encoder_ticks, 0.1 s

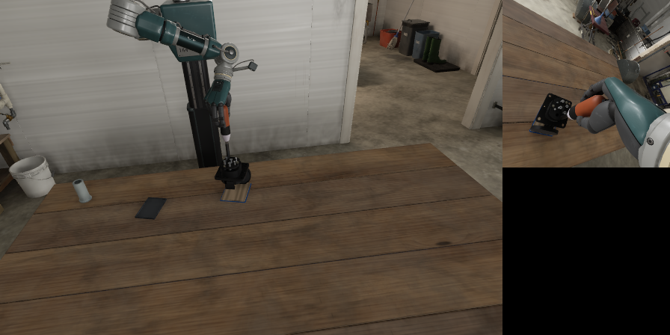R joints 104 -1 -115 104 70 -88 135, 464 108 305, 0 0 -100, 89 -46 0, 26, tips 15 24 124, 23 65 125, 7 64 125, -10 43 56, -22 42 51. Torso joints 833. Base. Camera 1442 115 761, -83 6 -56, 12 99 -6
3226,2034,740,3232,2840,1049,3586,26,15,24,124,23,65,125,7,64,125,-10,43,56,-22,42,51,833,0,0,2048

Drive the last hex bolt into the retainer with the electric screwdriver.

3223,2034,737,3232,2838,1050,3589,11,18,56,113,21,47,119,5,49,118,-10,43,56,-21,41,51,833,0,0,2048
